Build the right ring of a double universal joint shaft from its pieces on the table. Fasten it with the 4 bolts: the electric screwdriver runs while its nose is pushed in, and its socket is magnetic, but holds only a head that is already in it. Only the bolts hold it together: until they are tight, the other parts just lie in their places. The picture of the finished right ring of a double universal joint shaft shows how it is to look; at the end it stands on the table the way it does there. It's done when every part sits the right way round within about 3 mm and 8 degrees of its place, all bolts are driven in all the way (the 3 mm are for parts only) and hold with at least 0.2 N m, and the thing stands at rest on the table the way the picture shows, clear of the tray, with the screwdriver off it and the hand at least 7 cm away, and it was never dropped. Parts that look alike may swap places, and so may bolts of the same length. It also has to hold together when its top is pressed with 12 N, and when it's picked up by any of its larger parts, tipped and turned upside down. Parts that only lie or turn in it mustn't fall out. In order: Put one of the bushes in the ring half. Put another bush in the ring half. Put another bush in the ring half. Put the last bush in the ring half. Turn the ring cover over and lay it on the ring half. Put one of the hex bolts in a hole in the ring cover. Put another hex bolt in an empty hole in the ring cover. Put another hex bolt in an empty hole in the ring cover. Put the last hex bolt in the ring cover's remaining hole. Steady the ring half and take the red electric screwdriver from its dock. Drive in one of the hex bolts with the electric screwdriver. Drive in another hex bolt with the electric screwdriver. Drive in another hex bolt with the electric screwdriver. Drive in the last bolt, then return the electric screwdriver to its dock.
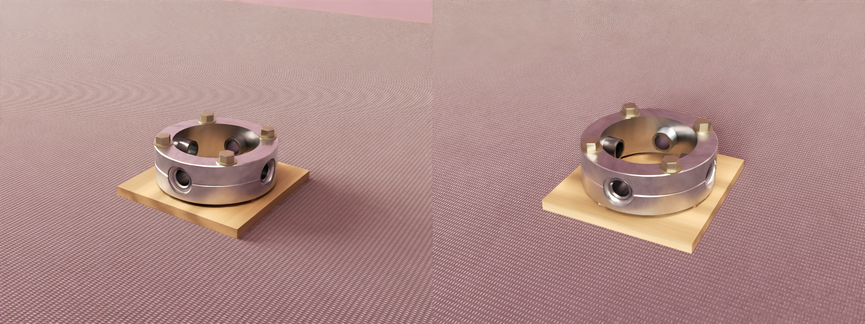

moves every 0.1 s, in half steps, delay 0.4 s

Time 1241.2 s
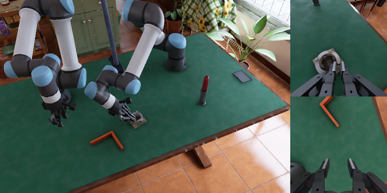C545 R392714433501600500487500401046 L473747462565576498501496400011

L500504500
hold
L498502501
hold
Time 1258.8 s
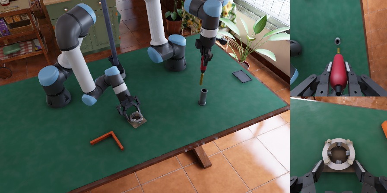C545 R473758475540575447420500440075 L566680498501600500513500401029

L403514465
L403516465
L404518467
L401522466
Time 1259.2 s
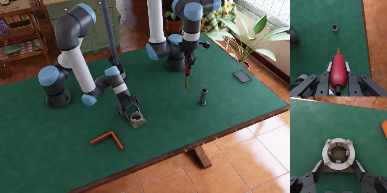C545 R473758475540575447420500440075 L544680490501600500513500401029

L403526465
L406530462
L409534464
L407538464
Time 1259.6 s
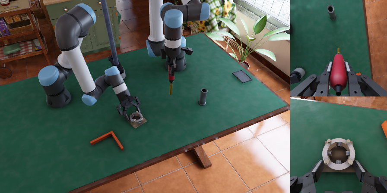C545 R473758475540575447420500440075 L523684482501600500513500401029

L415542470
L425550475
L445556484
L472558490
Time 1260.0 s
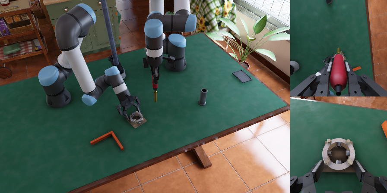C545 R473758475540575447420500440075 L502690475501600500513500401029

L490550495
L499536498
L504520499
L504508499
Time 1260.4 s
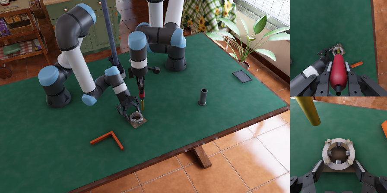C545 R473758475540575447420500440075 L486701469501600500513500401029

hold
hold
hold
hold
